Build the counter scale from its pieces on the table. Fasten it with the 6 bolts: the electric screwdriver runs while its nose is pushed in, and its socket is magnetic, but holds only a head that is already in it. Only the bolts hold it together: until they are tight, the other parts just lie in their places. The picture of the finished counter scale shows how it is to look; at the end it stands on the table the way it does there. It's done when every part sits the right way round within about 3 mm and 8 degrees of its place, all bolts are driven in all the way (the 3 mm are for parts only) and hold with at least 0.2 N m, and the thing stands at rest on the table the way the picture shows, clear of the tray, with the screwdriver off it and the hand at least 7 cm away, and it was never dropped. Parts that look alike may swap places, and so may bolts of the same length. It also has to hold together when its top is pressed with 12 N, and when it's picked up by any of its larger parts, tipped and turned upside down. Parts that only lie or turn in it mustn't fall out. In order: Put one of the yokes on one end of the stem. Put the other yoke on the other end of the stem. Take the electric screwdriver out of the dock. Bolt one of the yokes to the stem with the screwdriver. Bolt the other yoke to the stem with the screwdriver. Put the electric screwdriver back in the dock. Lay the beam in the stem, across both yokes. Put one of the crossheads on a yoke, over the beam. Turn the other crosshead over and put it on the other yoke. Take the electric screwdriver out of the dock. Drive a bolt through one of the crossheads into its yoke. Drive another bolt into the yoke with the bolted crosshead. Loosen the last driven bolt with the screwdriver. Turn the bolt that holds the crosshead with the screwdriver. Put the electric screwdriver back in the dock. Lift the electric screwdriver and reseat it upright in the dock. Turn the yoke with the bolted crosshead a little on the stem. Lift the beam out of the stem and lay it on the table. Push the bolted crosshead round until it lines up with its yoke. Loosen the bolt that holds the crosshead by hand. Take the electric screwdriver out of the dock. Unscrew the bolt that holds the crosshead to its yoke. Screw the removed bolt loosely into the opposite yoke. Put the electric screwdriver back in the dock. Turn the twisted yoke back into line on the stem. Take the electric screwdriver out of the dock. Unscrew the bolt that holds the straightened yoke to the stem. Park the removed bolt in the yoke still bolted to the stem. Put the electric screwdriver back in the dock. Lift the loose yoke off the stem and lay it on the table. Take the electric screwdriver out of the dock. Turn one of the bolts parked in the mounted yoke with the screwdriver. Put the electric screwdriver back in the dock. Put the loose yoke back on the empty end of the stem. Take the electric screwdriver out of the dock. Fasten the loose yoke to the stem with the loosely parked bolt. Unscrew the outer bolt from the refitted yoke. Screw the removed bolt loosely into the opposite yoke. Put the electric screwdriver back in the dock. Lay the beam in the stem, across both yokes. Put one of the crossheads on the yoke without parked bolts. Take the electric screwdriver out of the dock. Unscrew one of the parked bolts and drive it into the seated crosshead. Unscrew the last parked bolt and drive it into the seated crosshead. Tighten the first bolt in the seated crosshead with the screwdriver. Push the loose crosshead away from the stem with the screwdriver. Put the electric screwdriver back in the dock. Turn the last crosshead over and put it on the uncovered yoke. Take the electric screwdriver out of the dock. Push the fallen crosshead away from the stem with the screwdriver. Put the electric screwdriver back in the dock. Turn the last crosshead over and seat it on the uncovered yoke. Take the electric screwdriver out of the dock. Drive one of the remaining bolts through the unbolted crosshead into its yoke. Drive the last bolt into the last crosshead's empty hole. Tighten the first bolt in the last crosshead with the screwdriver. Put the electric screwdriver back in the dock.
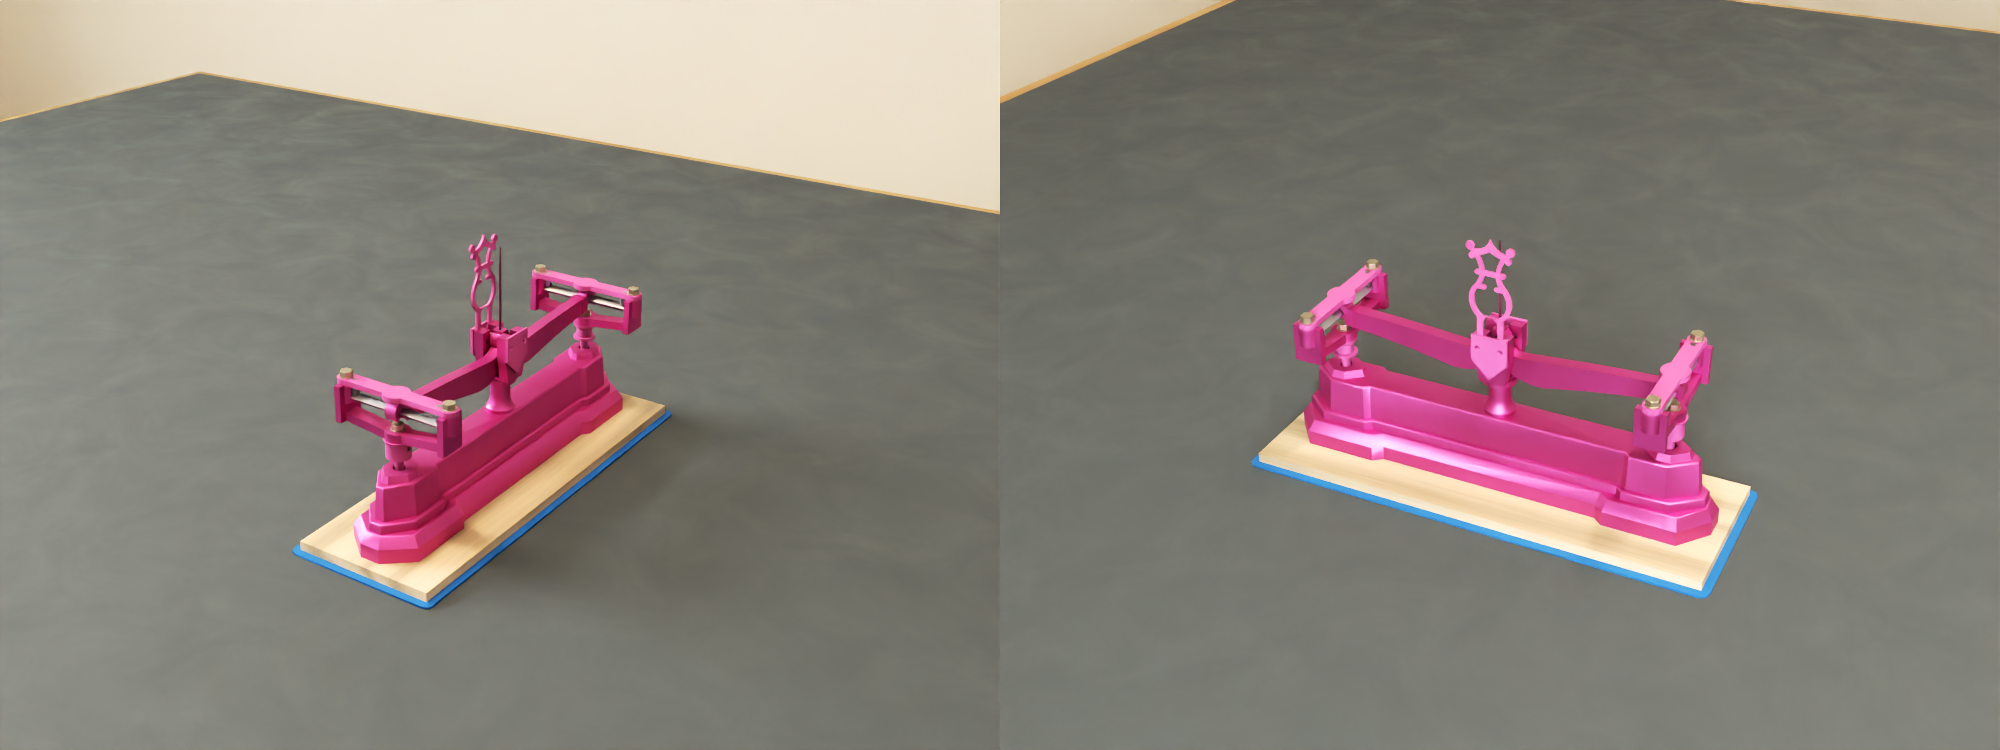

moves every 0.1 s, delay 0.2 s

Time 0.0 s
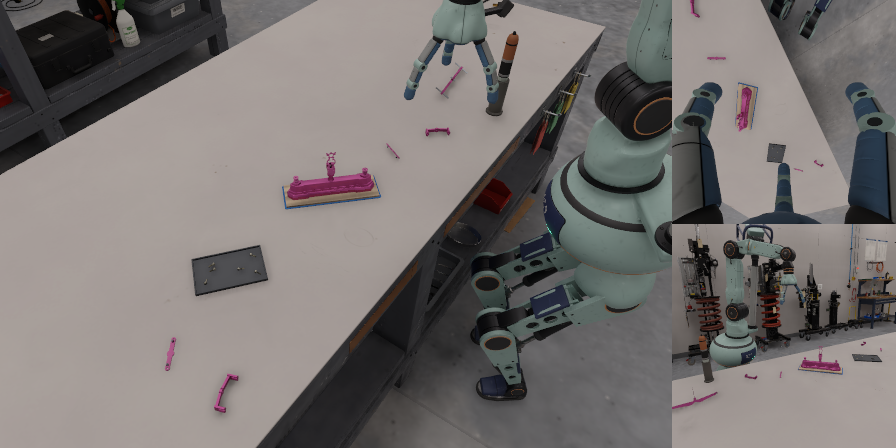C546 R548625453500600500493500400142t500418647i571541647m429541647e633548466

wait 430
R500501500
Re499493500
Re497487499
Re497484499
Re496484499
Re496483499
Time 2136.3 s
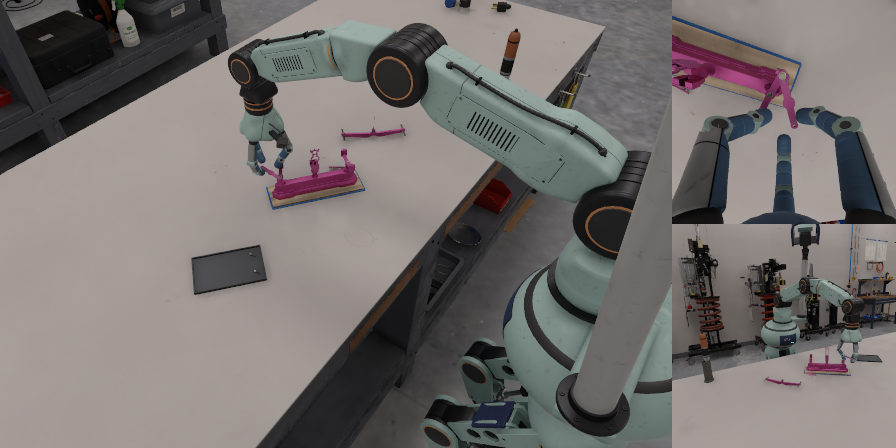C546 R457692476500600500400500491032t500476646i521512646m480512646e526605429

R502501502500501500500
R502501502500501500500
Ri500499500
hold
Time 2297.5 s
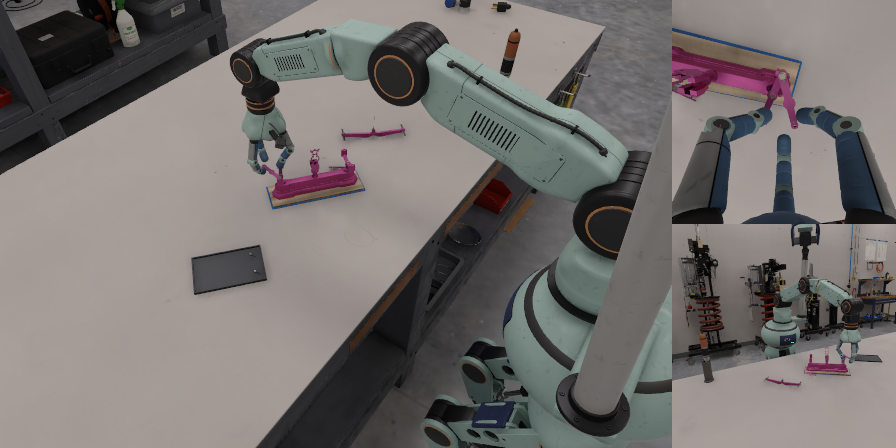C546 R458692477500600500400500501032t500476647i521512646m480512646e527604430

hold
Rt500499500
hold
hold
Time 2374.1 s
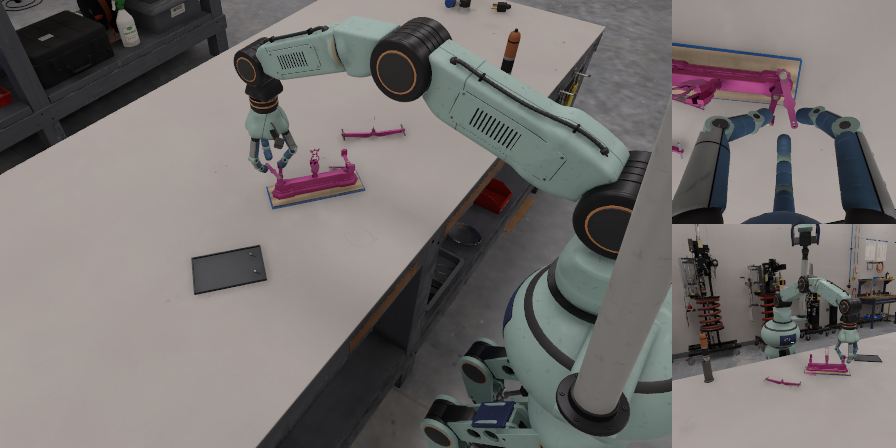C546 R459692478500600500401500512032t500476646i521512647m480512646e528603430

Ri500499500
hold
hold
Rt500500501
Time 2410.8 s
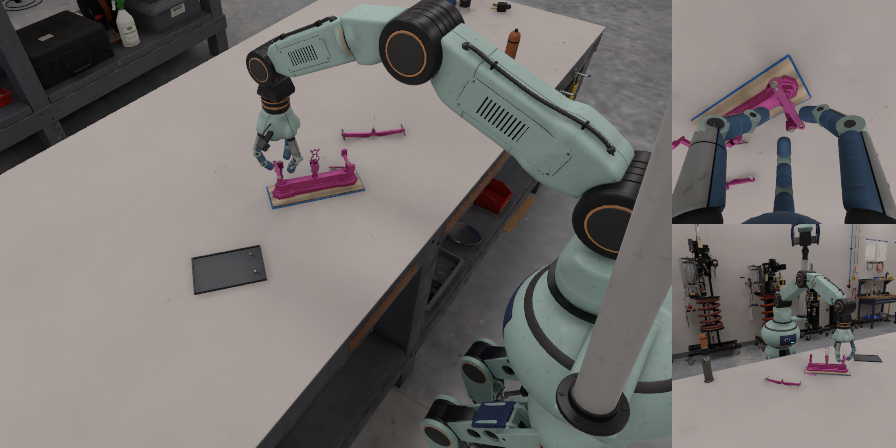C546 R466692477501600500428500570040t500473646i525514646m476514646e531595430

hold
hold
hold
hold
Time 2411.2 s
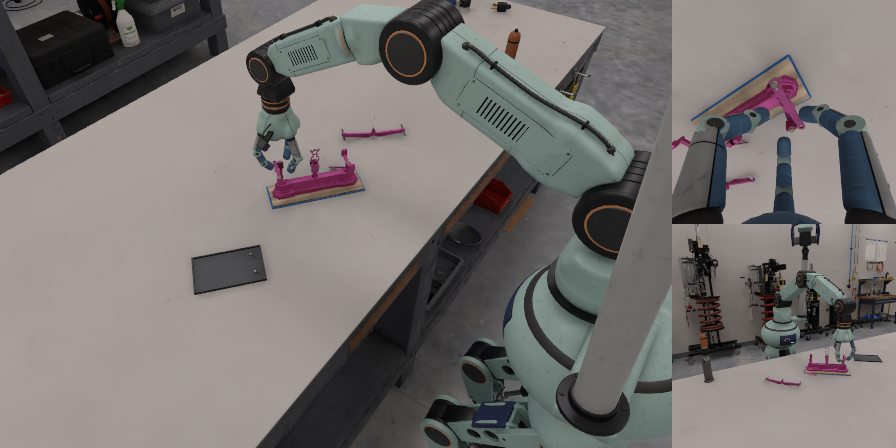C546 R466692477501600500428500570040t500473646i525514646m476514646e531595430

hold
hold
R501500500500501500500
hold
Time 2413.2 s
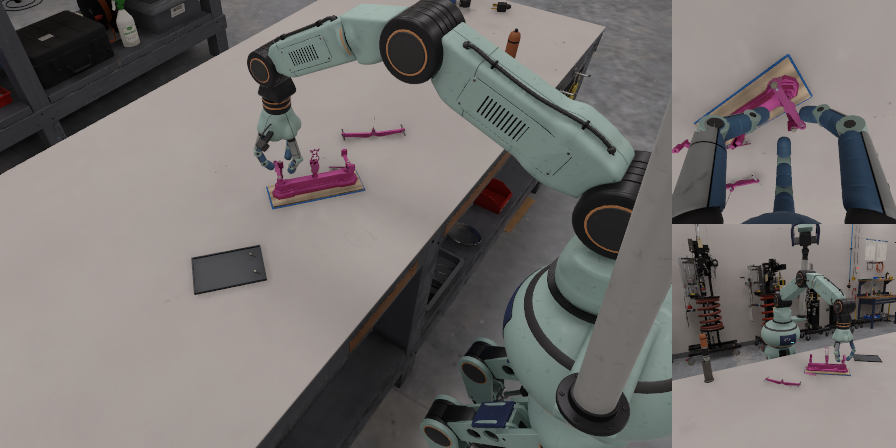C546 R466692477500600500431500573040t500473646i525514647m476514646e531595430

hold
Ri498499499
hold
hold
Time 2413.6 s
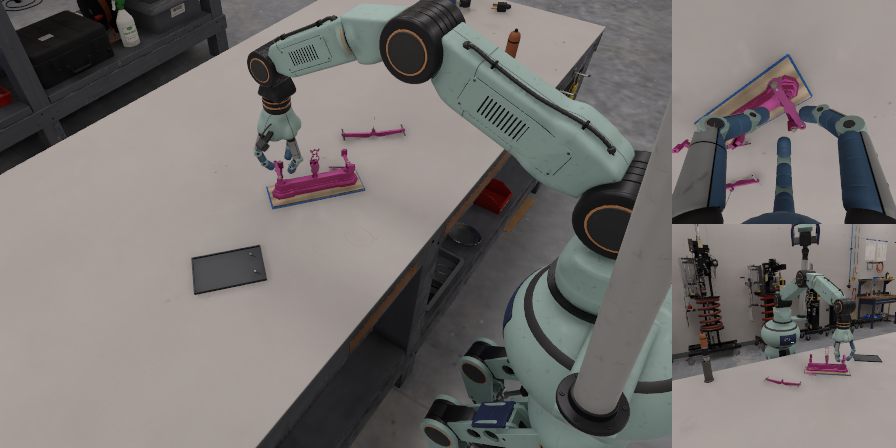C546 R466692477500600500431500573040t500473646i525514647m476514646e531595430

hold
hold
Ri497500500
hold
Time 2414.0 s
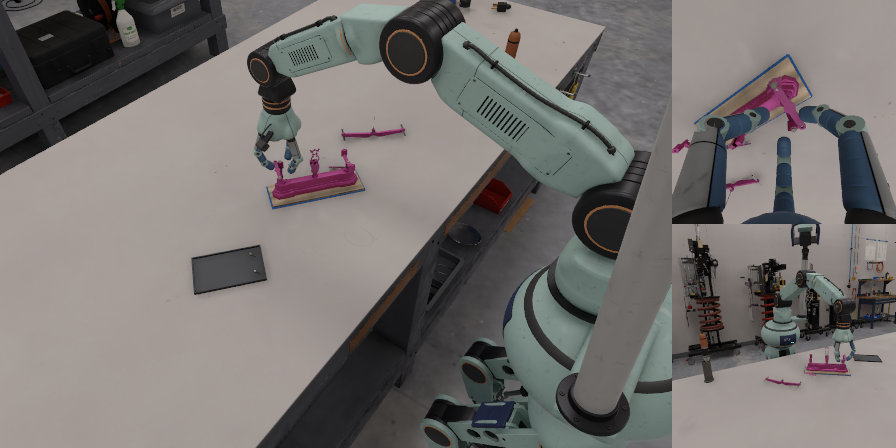C546 R466692477500600500431500573040t500473646i524514646m476514646e531595430

hold
hold
Ri498499499
hold
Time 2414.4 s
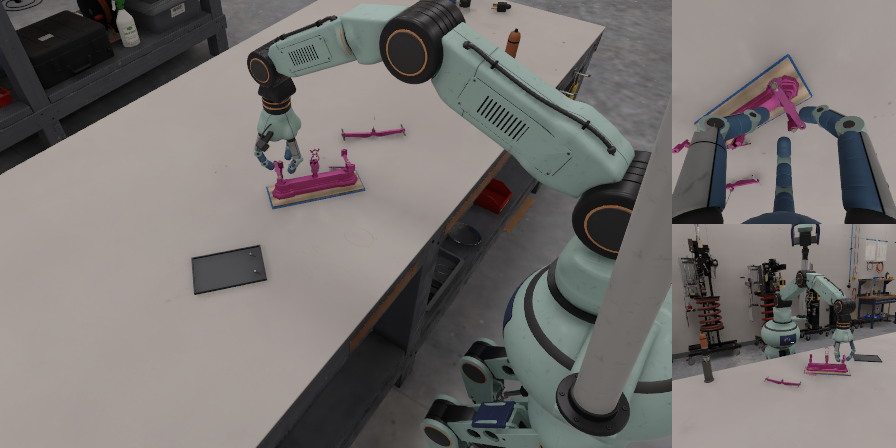C546 R466692477500600500431500573040t500473646i524515647m476514646e531595430

hold
hold
Ri498499499
hold
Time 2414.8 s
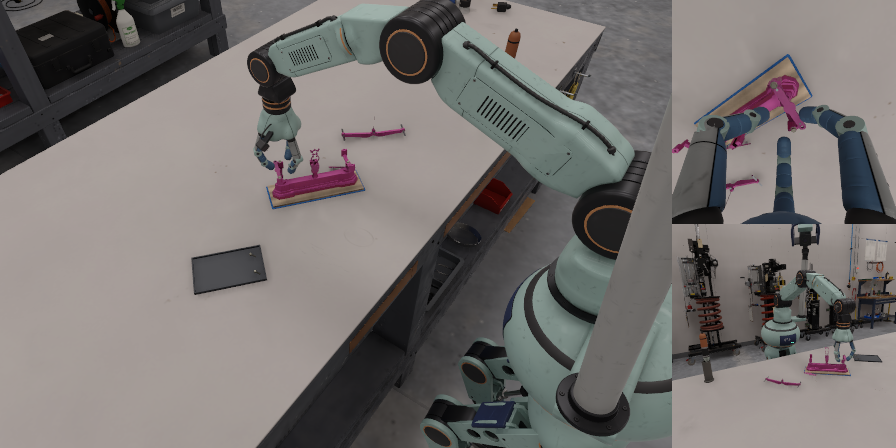C546 R466692477500600500431500573040t500473646i524514647m476514646e531595430

Ri498498499
hold
hold
hold
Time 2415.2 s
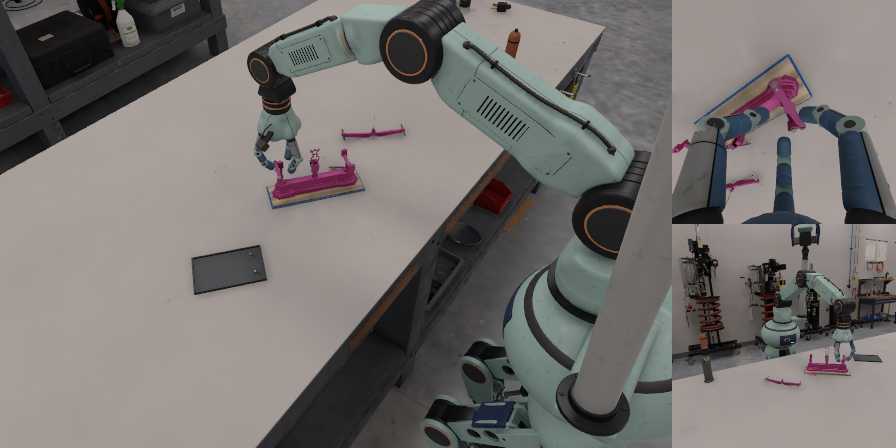C546 R466692477500600500431500573040t500473646i524514646m476514646e531595430

hold
Ri498499500
hold
hold
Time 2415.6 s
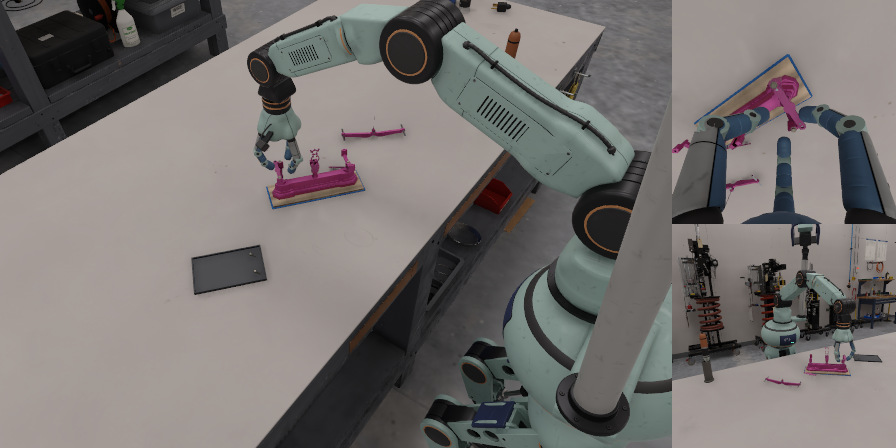C546 R466692477500600500431500573040t500473646i524514646m476514646e531595430

hold
R501500500500501500500
hold
R501500500500501500500
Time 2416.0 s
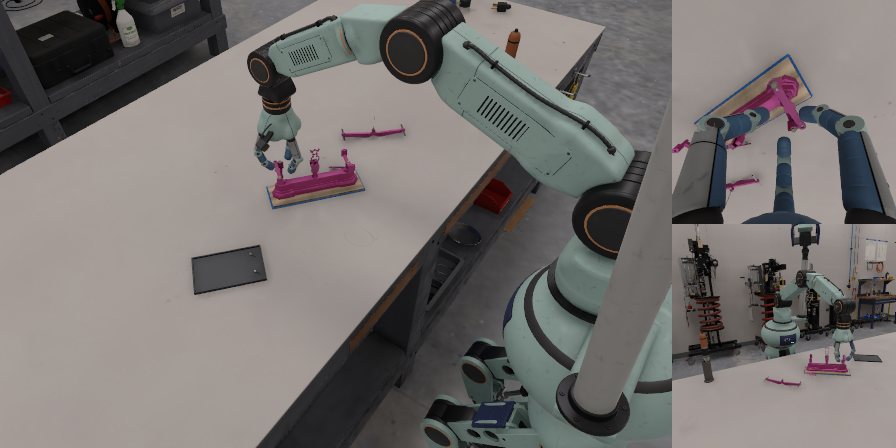C546 R466692477500600500431500573040t500473646i524514647m476514646e531594430

R501500500500502500500i497499499
R501500500500502500500
R502500500500502500500
hold
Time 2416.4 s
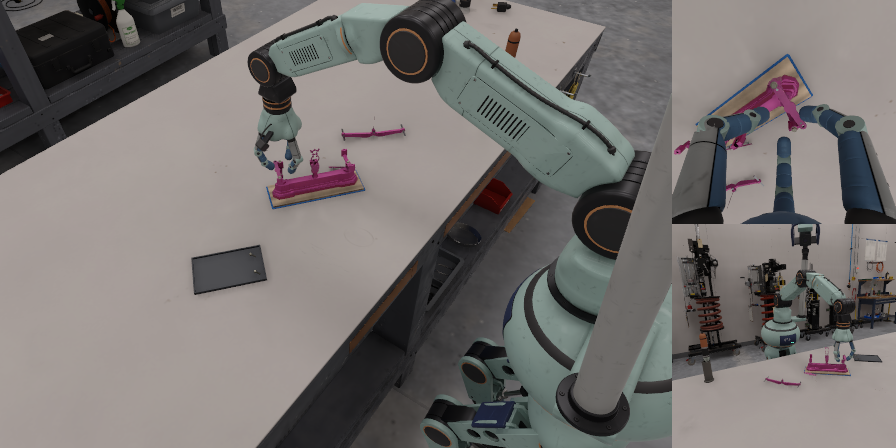C546 R467692477500600500433500574040t500473646i525514647m476514646e531594430

hold
hold
Ri495497498
hold
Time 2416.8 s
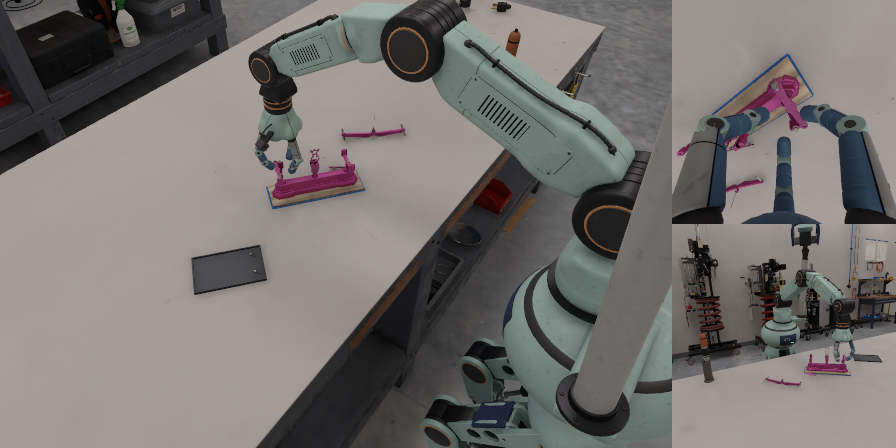C546 R467692477500600500434500575041t500473646i526515647m476514646e531594430

hold
hold
Ri494497498
hold
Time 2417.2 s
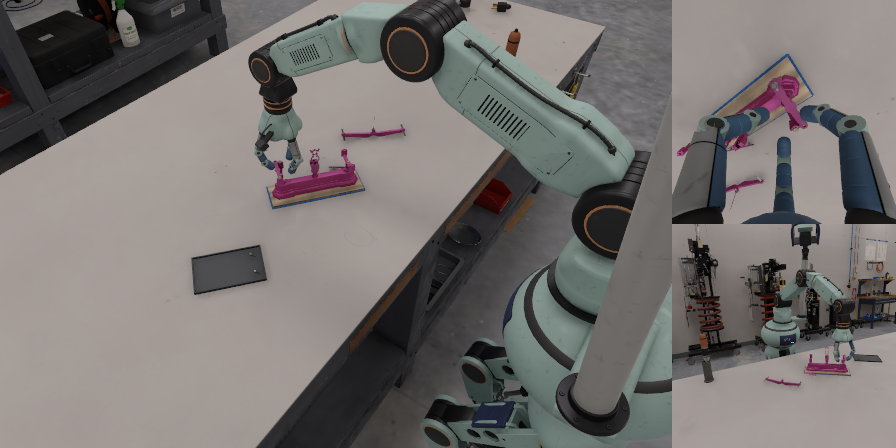C546 R467692477500600500434500575040t500473646i526515647m476514646e531594430

hold
hold
hold
Ri493497498
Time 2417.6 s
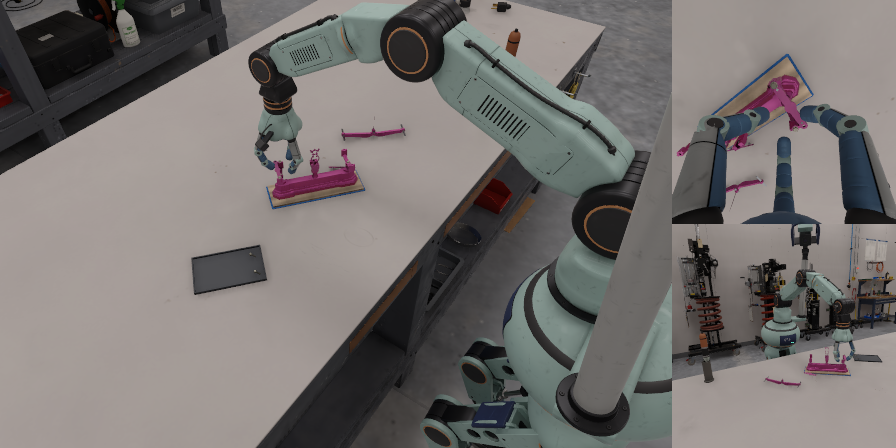C546 R467692477500600500434500575040t500473646i525514647m476514646e531594430

hold
hold
hold
Ri493496498
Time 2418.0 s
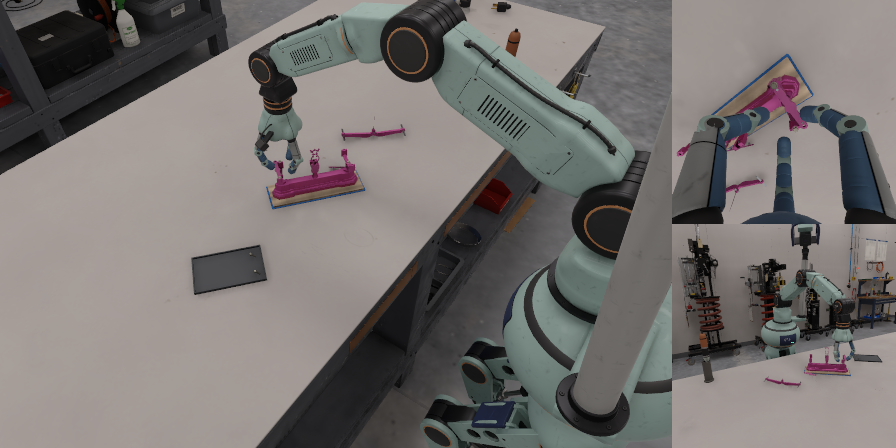C546 R467692477500600500434500575040t500473646i525515647m476514646e531594430

hold
hold
Ri492496498
hold
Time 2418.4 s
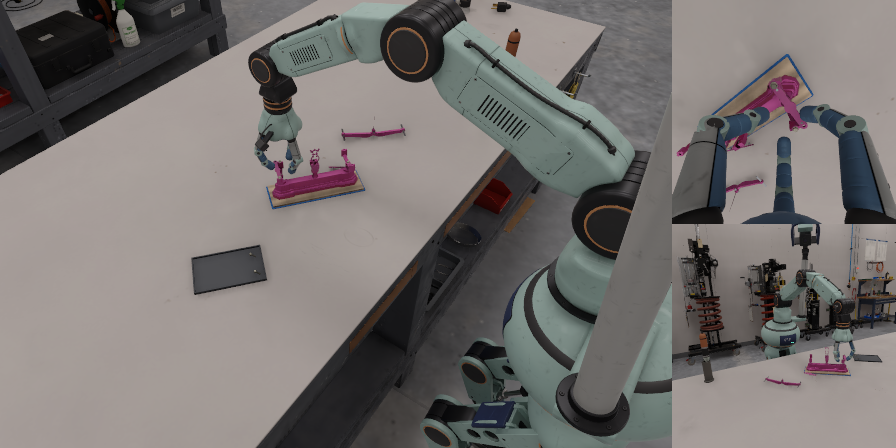C546 R467692477500600500434500575040t500473646i525514647m476514646e531594430

hold
hold
hold
Ri492496497
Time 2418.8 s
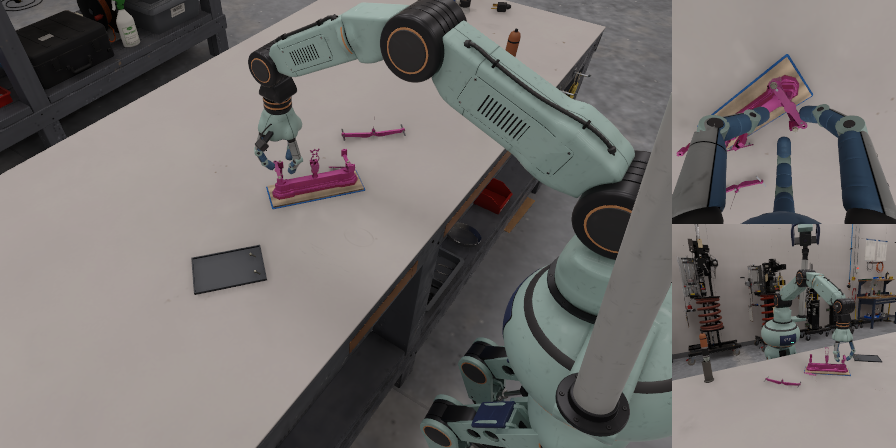C546 R467692477500600500434500575040t500473646i525514647m476514646e531594430

hold
hold
hold
hold
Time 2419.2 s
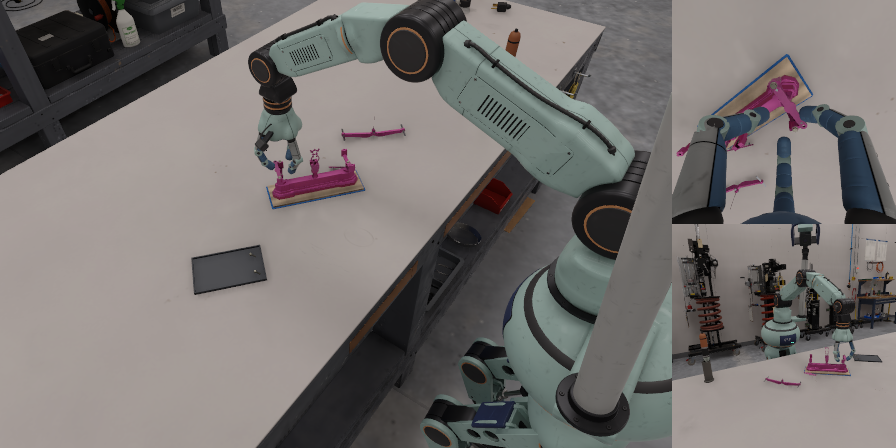C546 R467692477500600500434500575040t500473646i525514647m476514646e531594430

Ri492496497
hold
hold
hold
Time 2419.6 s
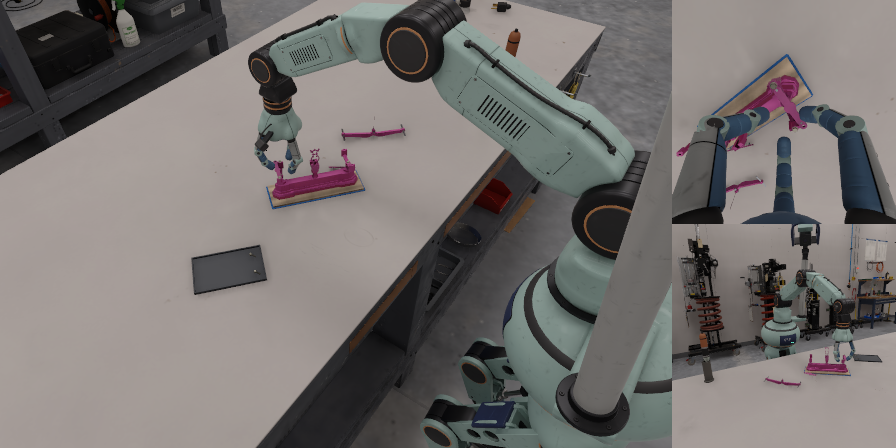C546 R467692477500600500434500575040t500473646i525514647m476514646e531594430

hold
hold
hold
hold
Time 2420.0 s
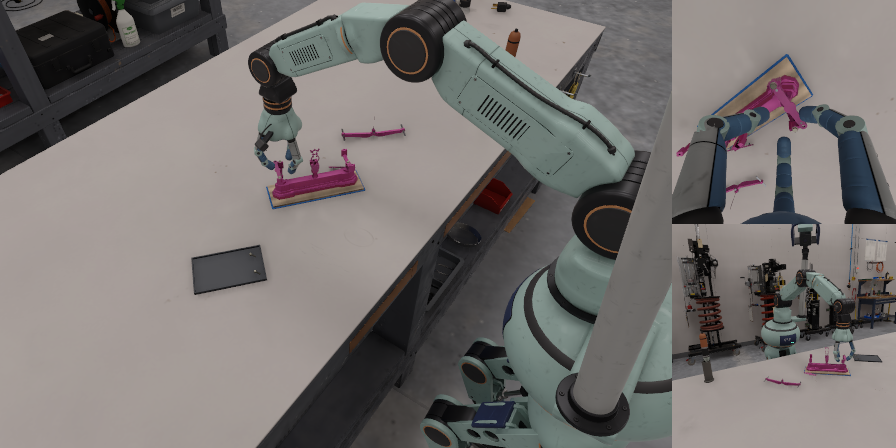C546 R467692477500600500434500575040t500473646i524514647m476514646e531594430

hold
hold
hold
hold
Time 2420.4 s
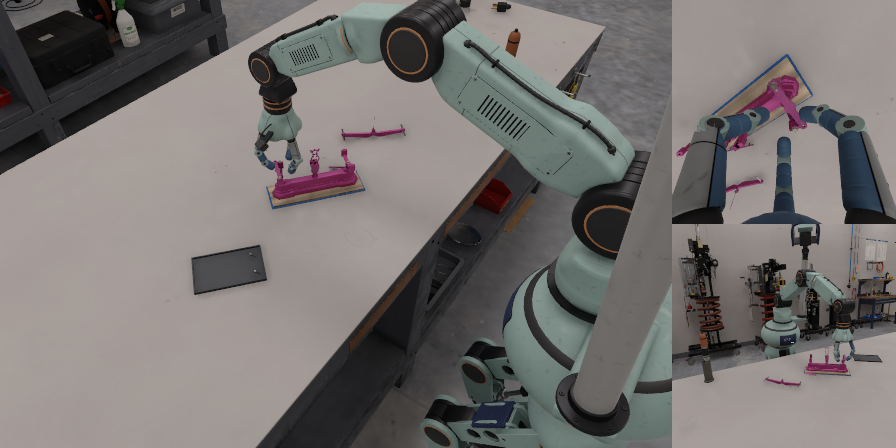C546 R467692477500600500434500575040t500473646i524514647m476514646e531594430

hold
hold
Ri491496497
hold
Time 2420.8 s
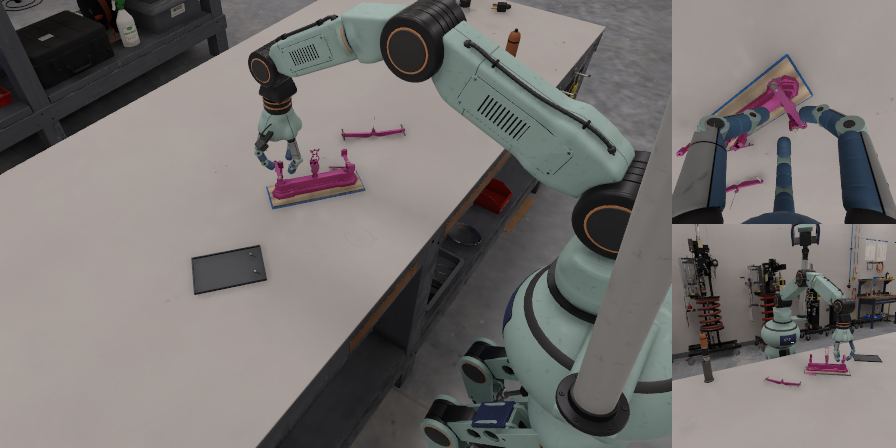C546 R467692477500600500434500575040t500473646i524514647m476514646e531594430

hold
hold
hold
hold
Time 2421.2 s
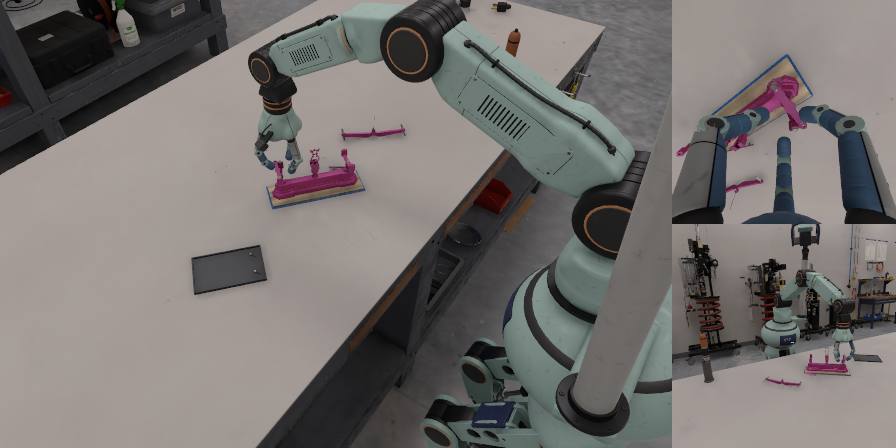C546 R467692477500600500434500575040t500473646i524514647m476514646e531594430

hold
hold
hold
Ri494497497
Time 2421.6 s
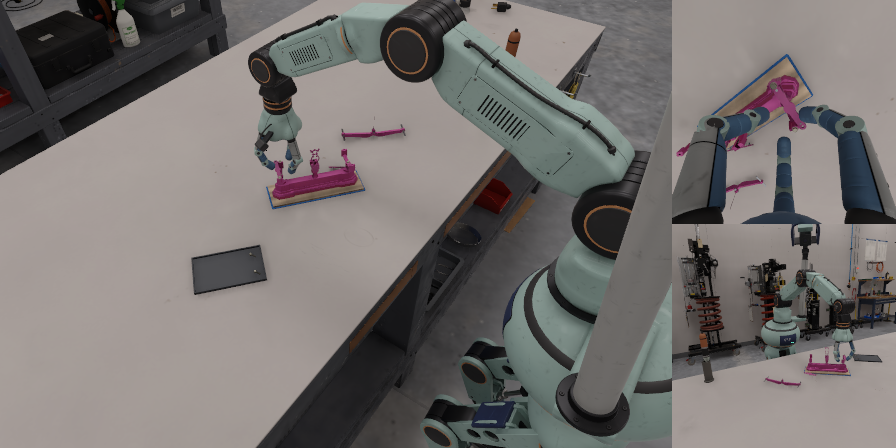C546 R467692477500600500434500575038t500473646i523514646m476514646e531594430

hold
hold
R501500501500499500500i495497498
R500500501
